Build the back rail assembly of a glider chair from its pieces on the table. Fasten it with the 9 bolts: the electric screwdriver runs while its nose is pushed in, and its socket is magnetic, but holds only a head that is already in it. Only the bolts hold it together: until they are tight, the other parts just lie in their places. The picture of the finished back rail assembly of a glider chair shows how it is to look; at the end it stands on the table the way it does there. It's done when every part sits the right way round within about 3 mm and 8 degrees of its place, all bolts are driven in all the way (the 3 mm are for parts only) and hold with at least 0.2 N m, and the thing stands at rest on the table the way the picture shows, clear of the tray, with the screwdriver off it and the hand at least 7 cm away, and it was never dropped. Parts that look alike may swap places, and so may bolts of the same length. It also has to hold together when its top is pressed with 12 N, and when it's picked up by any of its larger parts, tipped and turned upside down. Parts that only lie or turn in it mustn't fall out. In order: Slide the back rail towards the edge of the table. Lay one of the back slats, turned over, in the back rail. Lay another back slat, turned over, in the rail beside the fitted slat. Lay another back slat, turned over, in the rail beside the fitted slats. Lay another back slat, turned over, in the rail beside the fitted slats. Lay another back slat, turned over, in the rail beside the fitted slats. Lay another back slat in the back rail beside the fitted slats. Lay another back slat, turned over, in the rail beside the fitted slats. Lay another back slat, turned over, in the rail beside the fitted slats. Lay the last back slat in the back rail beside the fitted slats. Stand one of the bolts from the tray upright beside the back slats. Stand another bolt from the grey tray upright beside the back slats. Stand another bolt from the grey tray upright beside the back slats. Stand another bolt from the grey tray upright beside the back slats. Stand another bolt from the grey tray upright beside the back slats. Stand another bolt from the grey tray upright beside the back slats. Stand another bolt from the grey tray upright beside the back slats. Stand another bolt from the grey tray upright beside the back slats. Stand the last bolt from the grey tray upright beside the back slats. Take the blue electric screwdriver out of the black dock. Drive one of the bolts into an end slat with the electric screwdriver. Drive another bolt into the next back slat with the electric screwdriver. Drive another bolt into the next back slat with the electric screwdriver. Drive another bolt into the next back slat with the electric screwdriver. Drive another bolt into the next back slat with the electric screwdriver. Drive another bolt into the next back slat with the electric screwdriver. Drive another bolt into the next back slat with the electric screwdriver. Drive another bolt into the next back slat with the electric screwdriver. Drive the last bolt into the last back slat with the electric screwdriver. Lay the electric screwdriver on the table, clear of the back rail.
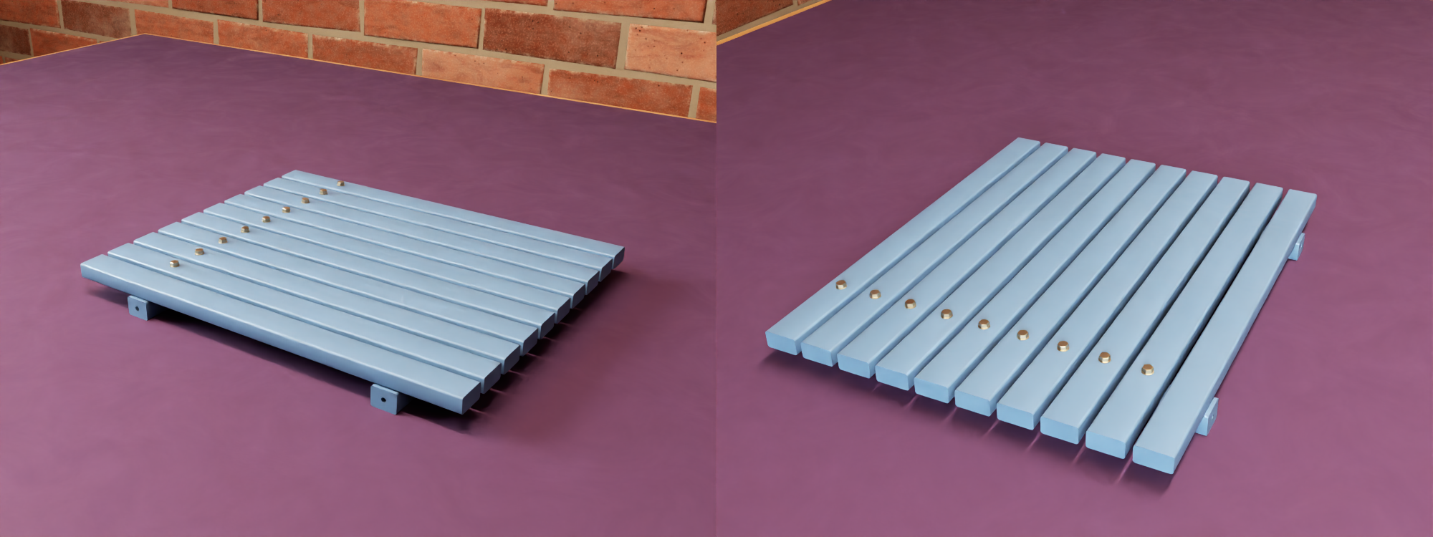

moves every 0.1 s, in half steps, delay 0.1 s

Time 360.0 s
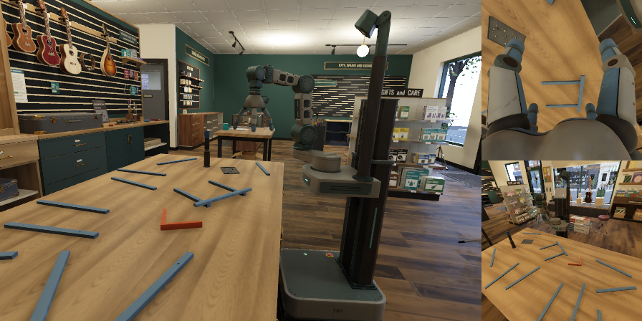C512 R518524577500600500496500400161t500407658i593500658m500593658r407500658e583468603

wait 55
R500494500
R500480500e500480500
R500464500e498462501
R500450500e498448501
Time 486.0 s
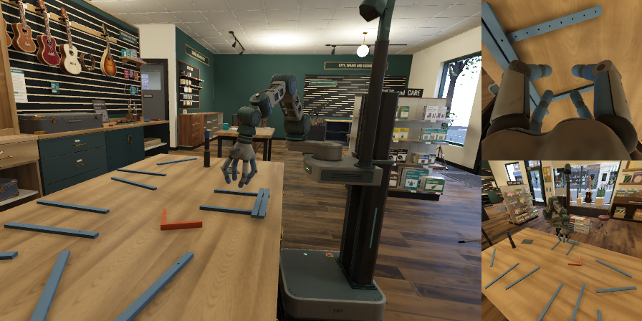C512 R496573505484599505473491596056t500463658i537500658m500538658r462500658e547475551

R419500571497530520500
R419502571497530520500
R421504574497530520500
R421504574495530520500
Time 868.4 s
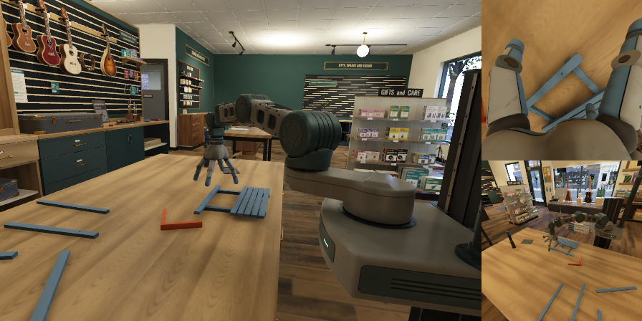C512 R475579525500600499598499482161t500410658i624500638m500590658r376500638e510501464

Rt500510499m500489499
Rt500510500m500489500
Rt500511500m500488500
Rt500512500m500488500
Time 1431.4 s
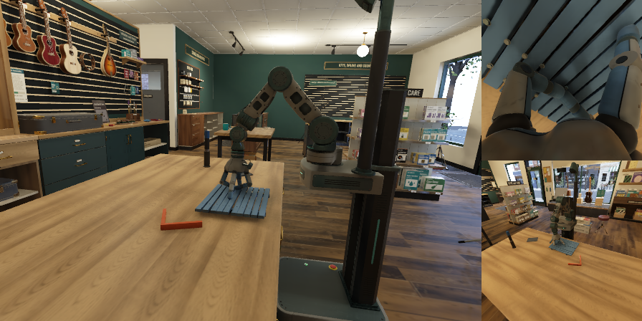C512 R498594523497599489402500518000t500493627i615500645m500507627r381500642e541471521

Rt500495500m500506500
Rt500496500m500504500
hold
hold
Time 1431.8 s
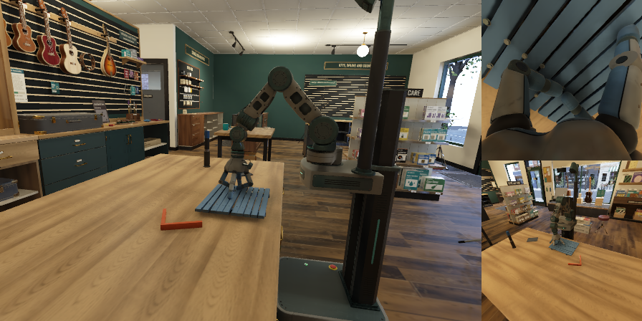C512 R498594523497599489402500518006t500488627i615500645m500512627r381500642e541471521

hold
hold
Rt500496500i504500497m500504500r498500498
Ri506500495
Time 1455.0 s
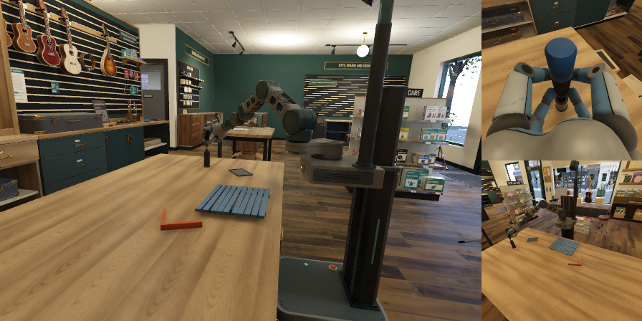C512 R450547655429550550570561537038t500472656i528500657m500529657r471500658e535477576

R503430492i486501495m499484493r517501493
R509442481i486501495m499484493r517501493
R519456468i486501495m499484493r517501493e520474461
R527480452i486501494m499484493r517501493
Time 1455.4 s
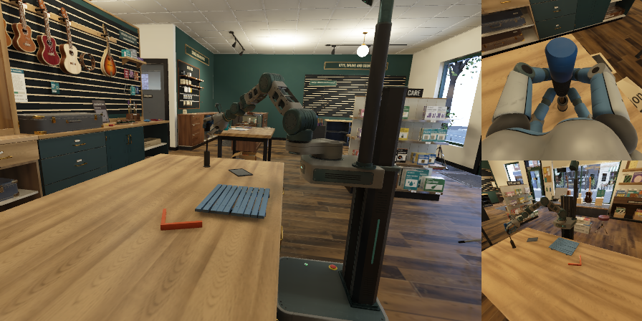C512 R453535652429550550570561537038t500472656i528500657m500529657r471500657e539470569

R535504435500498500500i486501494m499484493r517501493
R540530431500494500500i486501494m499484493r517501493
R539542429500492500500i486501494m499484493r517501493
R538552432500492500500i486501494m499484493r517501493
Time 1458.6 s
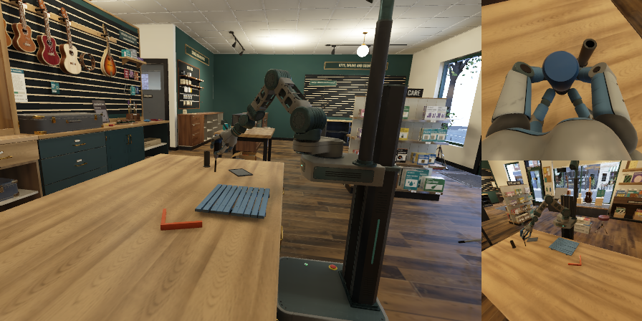C512 R468562622439571535579550536042t500470656i530500657m500531658r469500658e542467560

R497492503482500468500
R495488504482500468500t500499501i499500500m500499500r502500500
R494486502482500468500t500502501i496500500m500495500r506500500
R494486502482500468500t500503501m500498500r501500500
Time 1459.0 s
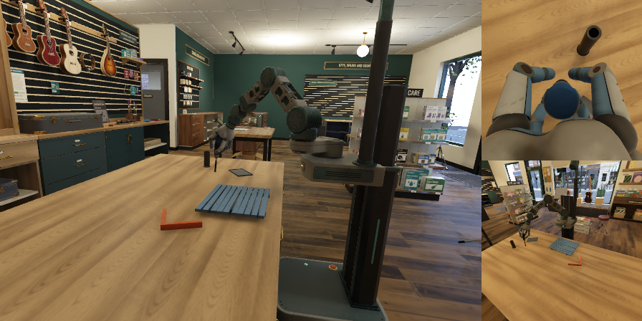C512 R467561622458587524589535531041t500471657i529500657m500530658r470500658e537466562

R496486502482500468500t500499500i499500500m500498499r502500499
R497486503482500468500t500502499i497500499m500496498r505500498
R497486503482500468500i497500499m500496499
R496486502482500468500
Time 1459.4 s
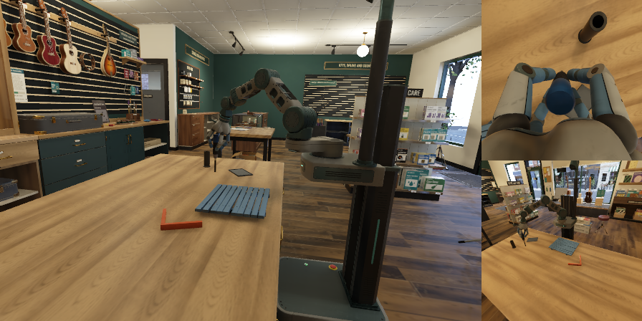C512 R467558623479597512595517527034t500473657i525500657m500526656r474500656e529468568

R496488502484500472500
R496490502485500476500m500499500r501500500
R500500500501500502500
hold
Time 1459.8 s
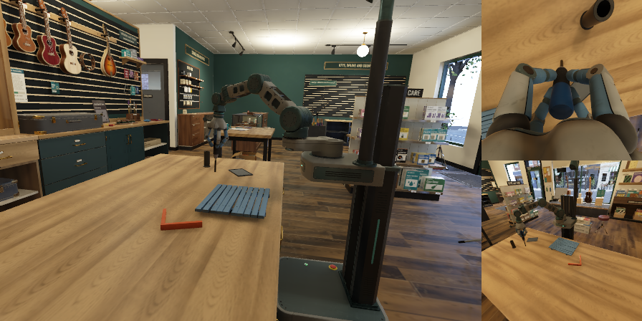C512 R467556623492600505596507526032t500474656i524500657m500524656r475500656e524472573

hold
hold
hold
R502498499
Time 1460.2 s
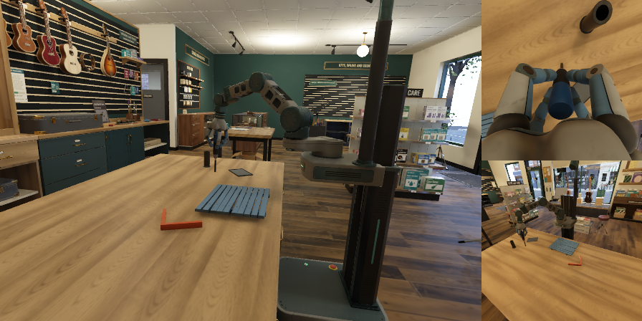C512 R467556623489599506596509526032t500474656i524500657m500524656r475500657e525471572

hold
R500498500499500498500
R501494502497500493500
R499494503493500490500
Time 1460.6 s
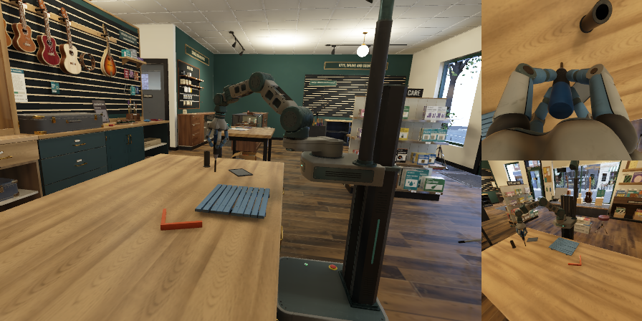C512 R467556623491599506596507526032t500474656i524500657m500524656r475500657e524471572

R499498503493500488500
R501498502493500490500
R500498500494500492500
R499498498497500493500
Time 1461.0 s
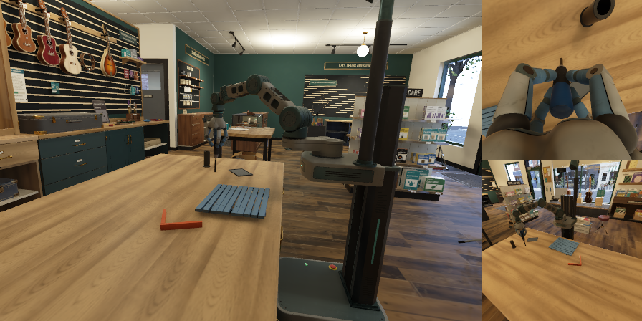C512 R467555623499600501597501526032t500474656i524500657m500524656r475500657e521474576

hold
hold
hold
hold
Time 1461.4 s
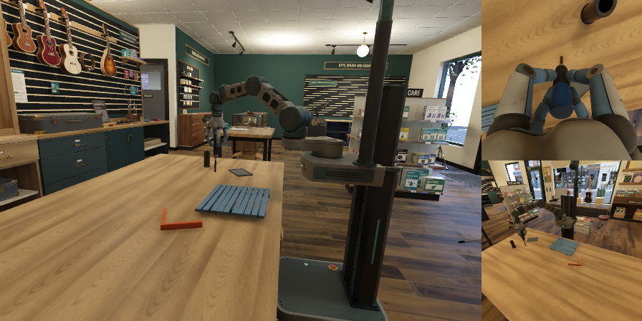C512 R467555623500600500597500526032t500474656i524500657m500524656r475500657e520474576

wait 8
R499502503
R499504503
R497506503
R496508502
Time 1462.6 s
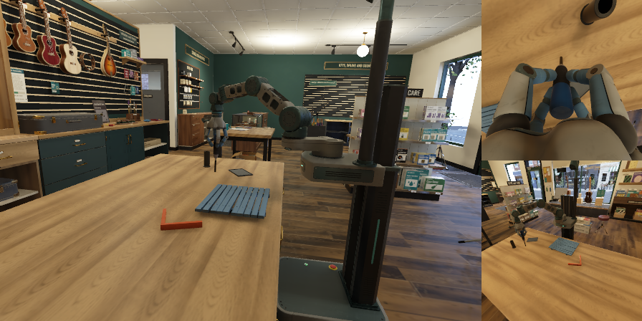C512 R467555623500600500597500526032t500474656i524500657m500524656r475500657e520475577

R496510502
R496510502
R496510502
R498510501
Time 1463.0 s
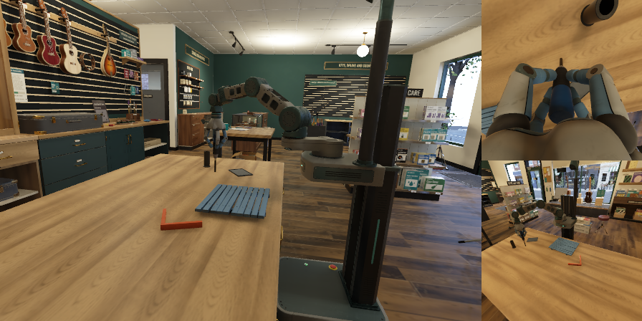C512 R466557623500600500597500526032t500474656i524500657m500524656r475500657e519476578

R498508501
R499508498
R499508498
R500508500
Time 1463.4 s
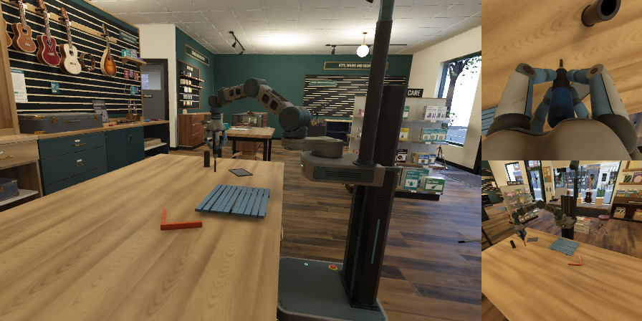C512 R466559623500600500597500526032t500474656i524500657m500524656r475500657e519477578

R500510500
R500500500
hold
hold
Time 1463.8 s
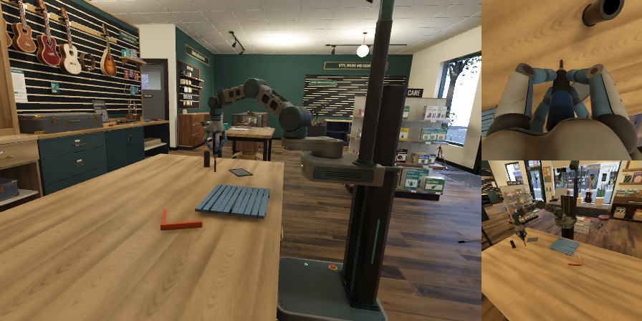C512 R466560623500600500597500526032t500474656i524500657m500524656r475500657e519477578

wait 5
R500498500
hold
R500500500
R499504498
R499506498
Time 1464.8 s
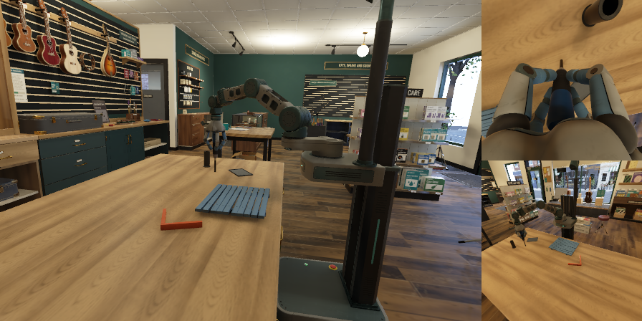C512 R466560623500600500597500526032t500474656i524500657m500524656r475500657e519477578

R500508500
R501508502
R501508502
R500508500
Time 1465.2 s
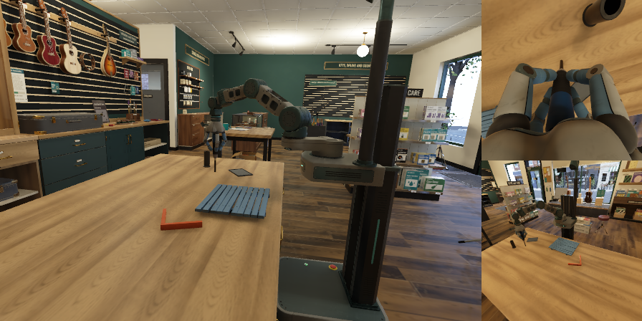C512 R466562623500600500597500526032t500474656i524500657m500524656r475500657e519478578

R499508498
R500508500
R500508500
R500508500
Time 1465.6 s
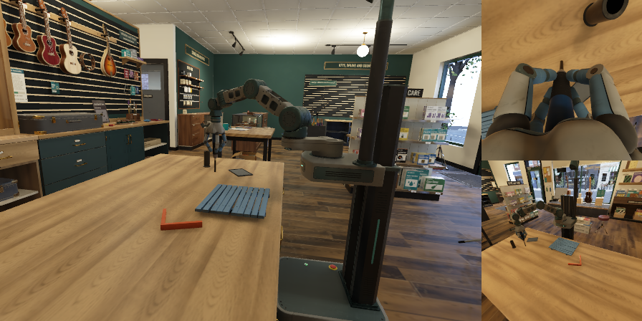C512 R466563623500600500597500526032t500474656i524500657m500524656r475500657e518478578

R500508500
R500508500
R501506502
R501504502
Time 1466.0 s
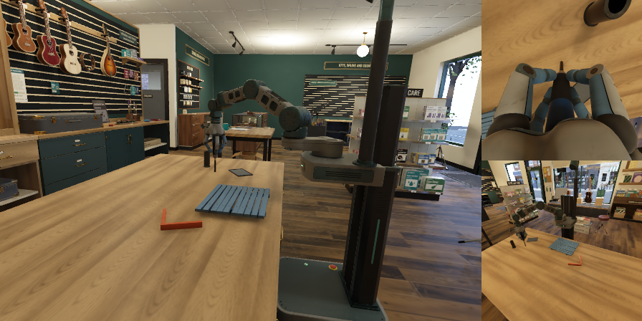C512 R466565623500600500597500526032t500474656i524500657m500524656r475500657e518479578

R500504500
R500502500
R500504500
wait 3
Ri498500500m500499500r502500500
Rt500506498i490500496m500490496r510500496
Rt500513494i480500490m500480490r521500490
Rt500518491i472500484m500473484r528500484
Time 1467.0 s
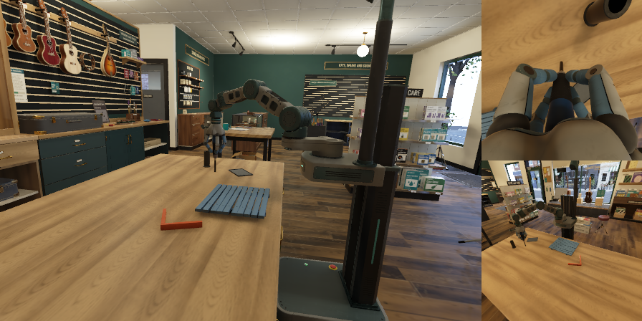C512 R466565623500600500597500526026t500477655i522500656m500521655r477500656e518479578

Rm500474485
Rt500516492
hold
Rr527500484
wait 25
Rt500515493
hold
hold
hold
hold
hold
hold
hold
hold
hold
hold
hold
hold
hold
hold
hold
hold
hold
hold
hold
hold
hold
hold
hold
Ri473501484
R500498500
R500490500
R500478500
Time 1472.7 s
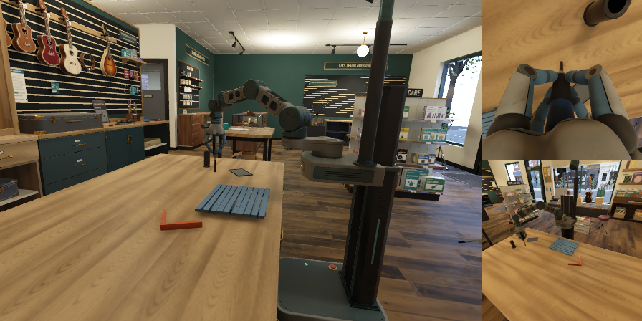C512 R466564623500600500597500526026t500477655i522500656m500521655r477500656e518479578

R500460500
R503446492498496501500
R510438483498490501500i473501484
R522438465500482500500i473501484
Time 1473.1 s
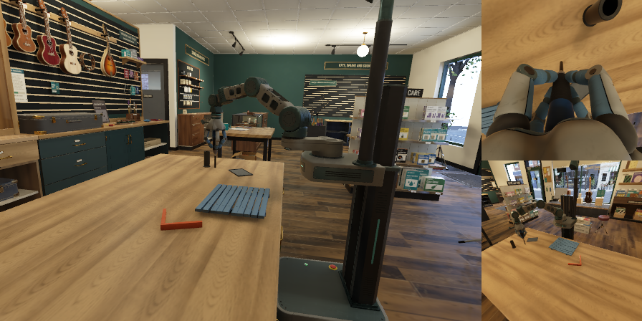C512 R467554622500600500596500529026t500477655i522500656m500521655r477500656e521474576

R530442448500474500500i473501484
R535454435499468498500i473501484
R538468432499464498500i473501484m500475486
R539484427499462498500i473501484
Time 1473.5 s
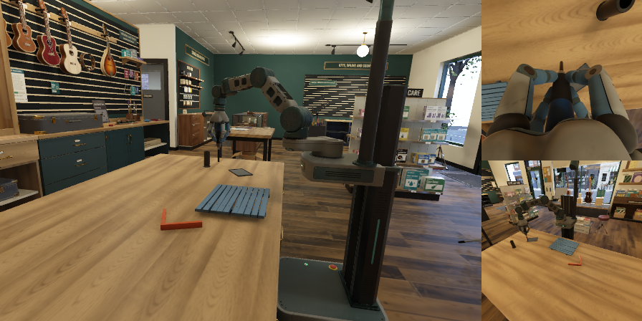C512 R474545609500600500587500550026t500477655i522500656m500521655r477500656e528463564

R538494425500464500500i473501484
R539496427499464498500i473501484
R541496428499462498500i473501484
R541496428499462498500i473501484
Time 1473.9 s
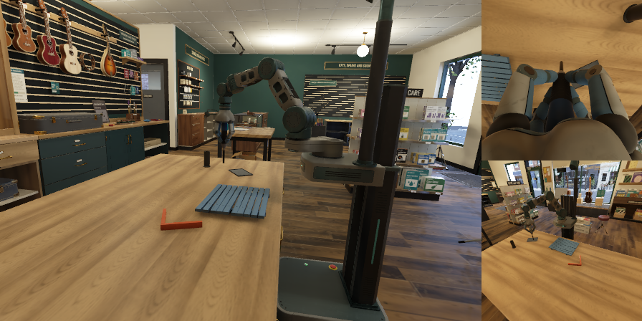C512 R482544593500600500569500572026t500477655i522500656m500521656r477500656e536456552

R541496428499464498500i473501484
R541496428499464498500i473501484
R540498426500464500500i473501484
R540498426500462500500i473501484
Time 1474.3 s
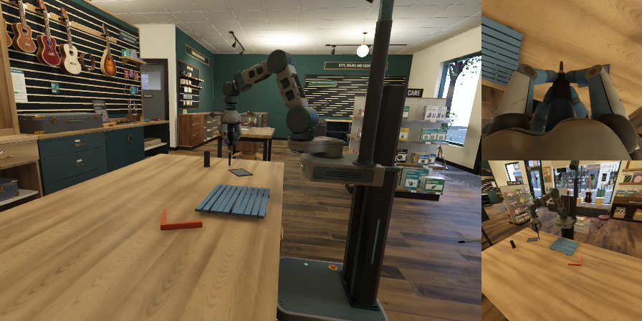C512 R491544578500600500547500588026t500477655i522500656m500521656r477500656e545450540

R540500426499462498500i473501484
R541500428499464498500i473501484
R541498428499464498500i473501484
R542496430499464498500i473501484
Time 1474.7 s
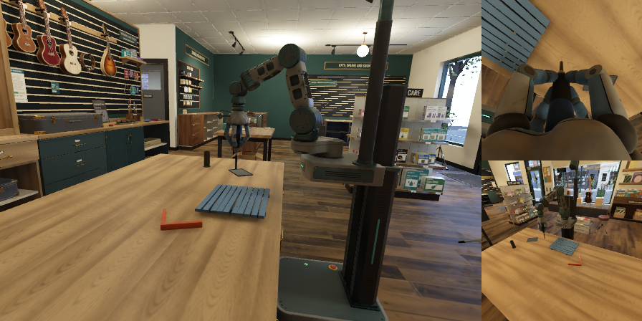C512 R501544560500600500518500598026t500477655i522500656m500521656r477500656e555447529

R542496430499464498500i473501484
R542496430500464500500i473501484
R541494428500462500500i473501484
R542496426499462498500i473501484
